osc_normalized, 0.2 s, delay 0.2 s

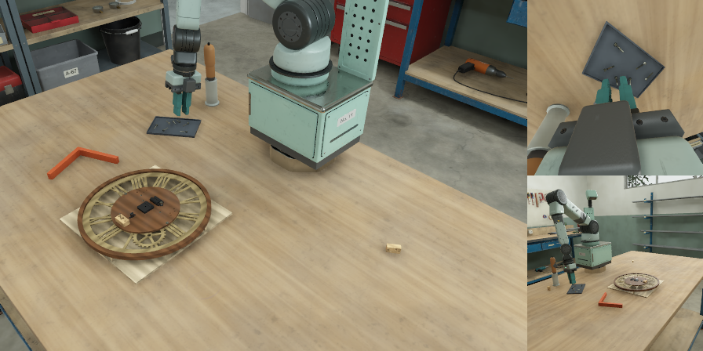R 149 -366 47, 17 -2 -98, 97 -15 17, 18. Camera 889 698 791, -57 -54 -62, -70 71 2

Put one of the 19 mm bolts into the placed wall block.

[0.013, -0.004, -0.035, 0.000, 0.000, 0.000, 0.78]
